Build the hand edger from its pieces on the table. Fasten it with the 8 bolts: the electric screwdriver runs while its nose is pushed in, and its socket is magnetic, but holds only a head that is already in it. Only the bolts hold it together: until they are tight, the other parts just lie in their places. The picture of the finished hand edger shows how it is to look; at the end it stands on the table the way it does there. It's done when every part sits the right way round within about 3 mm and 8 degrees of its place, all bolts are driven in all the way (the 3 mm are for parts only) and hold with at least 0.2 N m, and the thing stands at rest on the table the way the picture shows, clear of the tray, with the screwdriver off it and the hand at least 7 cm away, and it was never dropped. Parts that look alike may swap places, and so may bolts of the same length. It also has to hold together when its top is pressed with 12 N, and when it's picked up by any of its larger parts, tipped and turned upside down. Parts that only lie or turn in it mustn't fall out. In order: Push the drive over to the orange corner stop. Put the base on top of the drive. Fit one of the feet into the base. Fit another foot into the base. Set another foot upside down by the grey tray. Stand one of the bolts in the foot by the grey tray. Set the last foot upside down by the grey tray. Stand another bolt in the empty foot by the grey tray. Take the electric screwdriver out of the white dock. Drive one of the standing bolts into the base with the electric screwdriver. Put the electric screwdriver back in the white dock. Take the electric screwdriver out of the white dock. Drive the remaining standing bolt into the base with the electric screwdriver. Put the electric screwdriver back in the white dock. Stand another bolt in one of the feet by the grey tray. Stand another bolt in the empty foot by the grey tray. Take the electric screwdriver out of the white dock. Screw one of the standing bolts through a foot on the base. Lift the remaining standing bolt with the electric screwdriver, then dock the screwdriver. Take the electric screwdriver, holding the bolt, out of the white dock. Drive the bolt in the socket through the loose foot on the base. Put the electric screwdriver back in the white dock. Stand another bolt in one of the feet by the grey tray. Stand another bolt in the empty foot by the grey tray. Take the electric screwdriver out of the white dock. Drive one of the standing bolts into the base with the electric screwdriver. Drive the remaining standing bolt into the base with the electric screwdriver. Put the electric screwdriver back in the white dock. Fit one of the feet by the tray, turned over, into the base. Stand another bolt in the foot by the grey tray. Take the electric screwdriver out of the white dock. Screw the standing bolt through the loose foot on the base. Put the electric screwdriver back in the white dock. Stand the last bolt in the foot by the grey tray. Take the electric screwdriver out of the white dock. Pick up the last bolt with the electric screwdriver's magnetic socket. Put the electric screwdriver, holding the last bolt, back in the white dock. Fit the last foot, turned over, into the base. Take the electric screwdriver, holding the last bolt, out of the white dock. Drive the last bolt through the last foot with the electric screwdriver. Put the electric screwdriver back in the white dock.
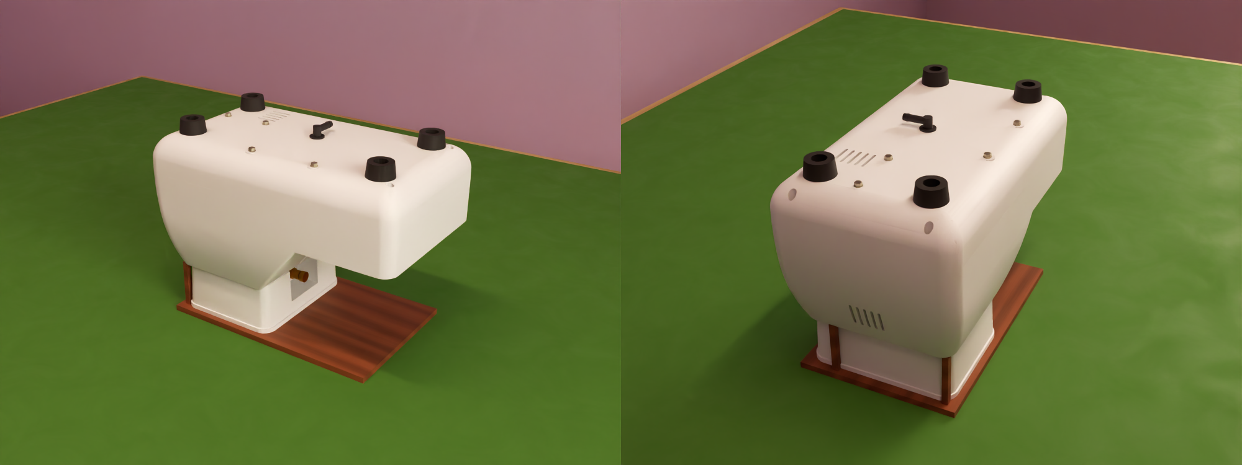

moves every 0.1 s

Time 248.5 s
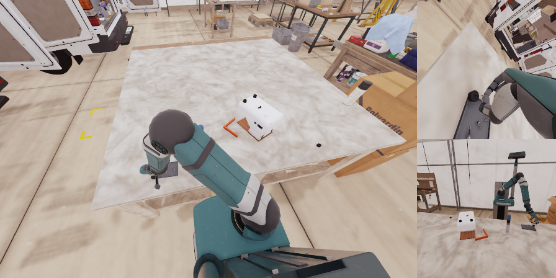C553 R420691331504597525401500516000t518541606i519554608m507545563e480560299

R500501499506493501500
R500501498509490501500
R500501497511488501500
R500501497512487501500
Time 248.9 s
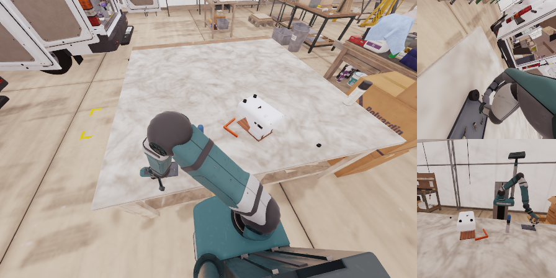C553 R420692330499593537400498503000t518541606i519554608m507545563e479561298

R499501498513487501500
R499501498513487501500
R500502498514488500500
R500502498514488501500
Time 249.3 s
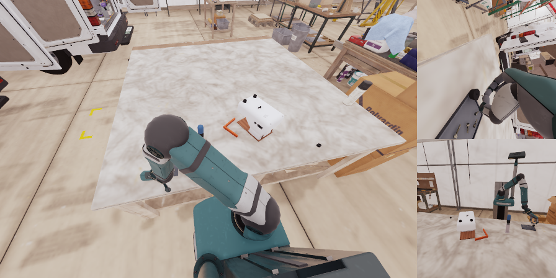C553 R419692330489582556402499481000t518541606i519554608m507545563e477562298

R499501498514489501500
R500502498514489501500
R500503498515489501500
R500503498515490503500
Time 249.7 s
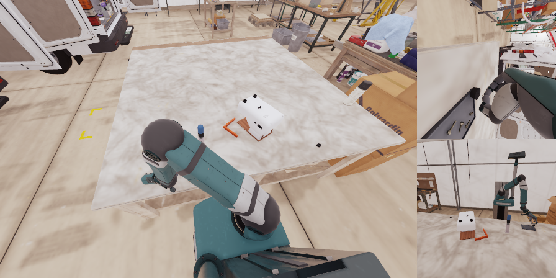C553 R418692330477568569406503465000t518541606i519554608m507545563e474566297

R501503498515491504500
R501502498516492505500
R501502498516492505500
R501502498516493505500
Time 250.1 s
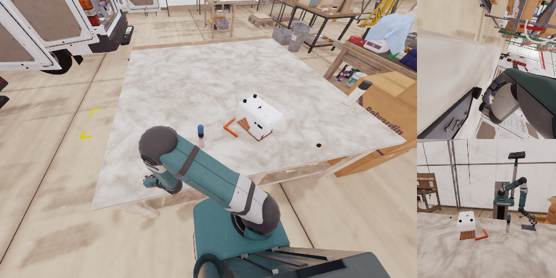C553 R418692329464548580411507455000t518541606i519554608m507545563e470572298

R501502498514494504500
R501502499510496503500
R501501499506498502500
R501501499503499501500
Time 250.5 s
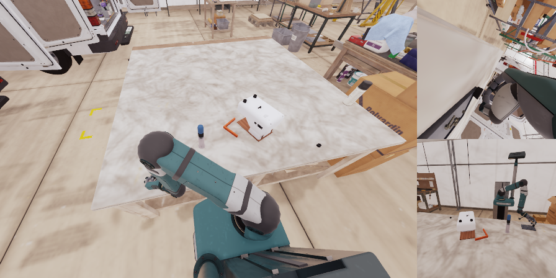C553 R418692329458536583413509452000t518541606i519554608m507545563e467578299

R500500500
hold
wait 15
R500502500
R500504500
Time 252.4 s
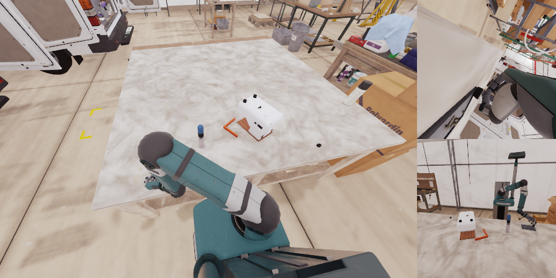C553 R418693329458536583413510452000t518541606i519554608m507545563e466579299

hold
hold
hold
hold
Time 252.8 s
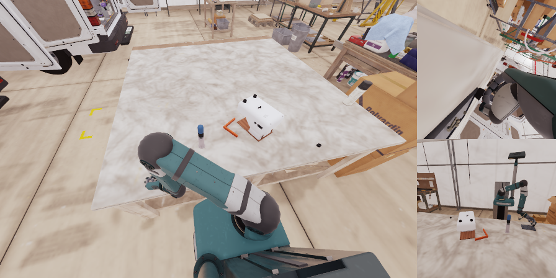C553 R418694329458536583413510452000t518541606i519554608m507545563e466580299

hold
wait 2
R501501500t500504497
R501502500
hold
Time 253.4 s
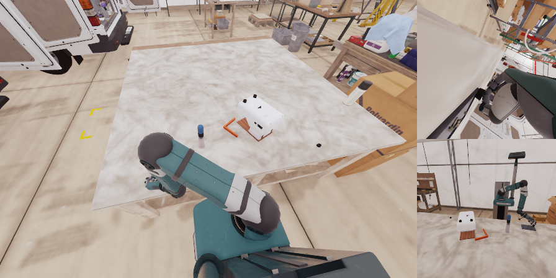C553 R418694329458536583413510452000t518541606i519554608m507545563e466580299

hold
hold
hold
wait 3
R500499500
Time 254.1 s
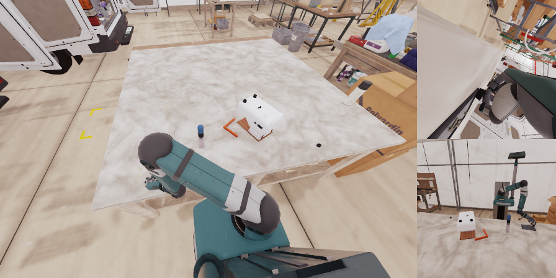C553 R418694329458536583413510452000t518541605i519554608m507545563e466580299

hold
hold
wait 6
R499500500
hold
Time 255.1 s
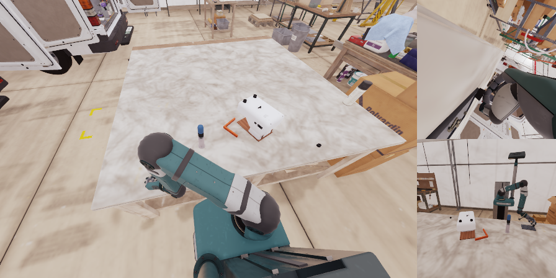C553 R418694329458536583413510452000t518541605i519554608m507545563e466580299

hold
hold
hold
hold
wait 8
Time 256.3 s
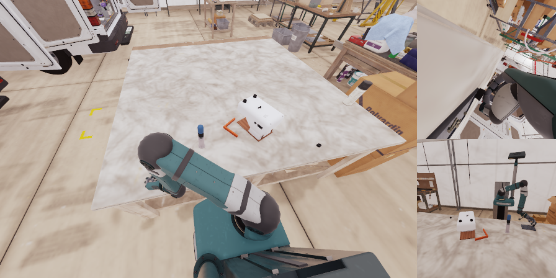C553 R418694329458536583413510452000t518541605i519554608m507545563e466580299

Rt500502499i500498500
Rt500501500i500499500
Rt500498500i500502500
Rt500496500i499504500
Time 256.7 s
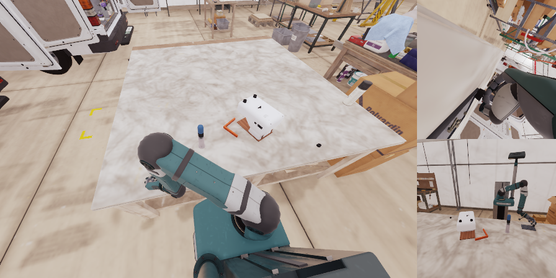C553 R418694329458536583413510452000t518541606i519554608m507545563e466580299

Rt500491500i499509500m500500502
Ri499507500m500499506
Rt500494501
Rm500500506
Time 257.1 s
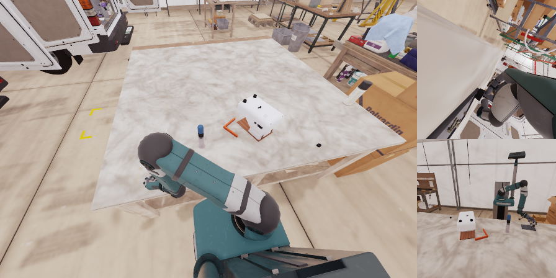C553 R418694329458536583413510452006t518532606i518562608m507544568e466580299

R501498500m500500505
R503493500m500499505
R503490500497501500500
R502493500493503499500
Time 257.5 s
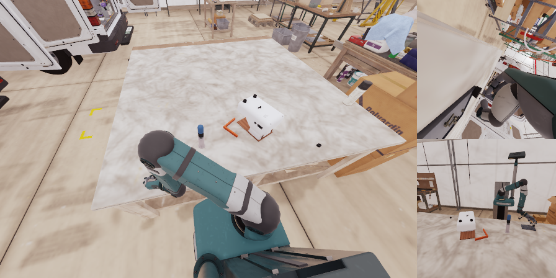C553 R419691329459538583412508453007t518531606i518563608m507543574e467577299

R501495501489504499500
R500496501486506499500
R499497502485507498500
R499497502484508498500
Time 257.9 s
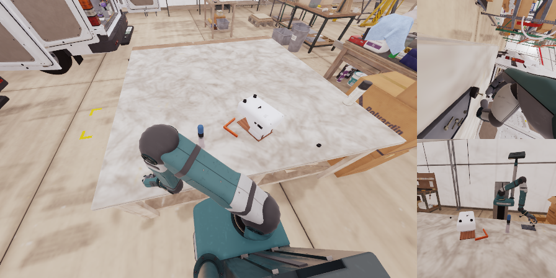C553 R419691329467556576408501460007t518531606i518563608m507543574e471571298

R499497502484508498500t500501500i500499500
R500498502485509498500
R500498502485509498500
R499498502485509498500
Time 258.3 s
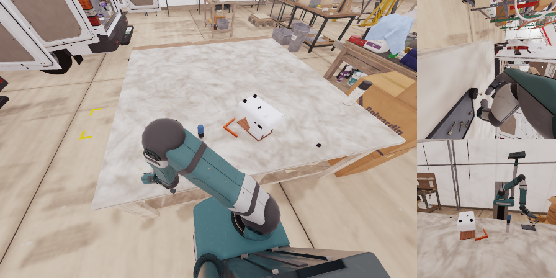C553 R419690329477571567404496471005t518532606i518562608m507543574e475565298

R499498501485510498500
R499497502485510498500
R500498502486511498500
R500498502486511498500
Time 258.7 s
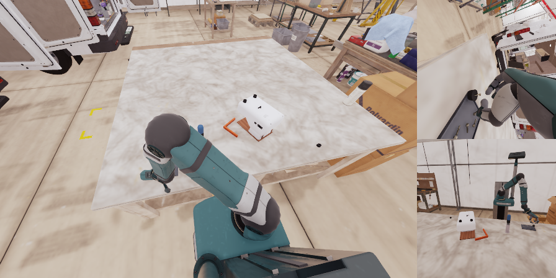C553 R419690330490586550401494490005t518532606i518562608m507543574e478561297

R500498502487511498500
R499498502487511498500
R499498502487511498500i500499499
R500499503488511498500t500503499i500497499m500500499
